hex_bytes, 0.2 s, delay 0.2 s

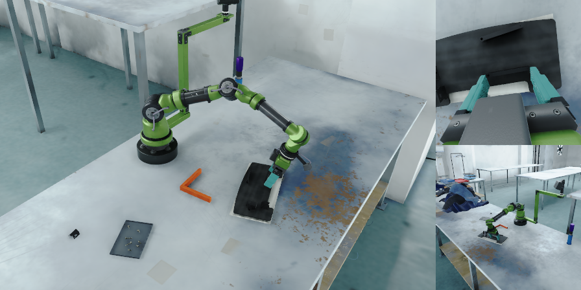R 229 966 1207, -35 93 10, 29 0 96, 81. Camera 1005, 2 56 83, 100 -3 0

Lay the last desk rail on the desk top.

8008018008008008003F4
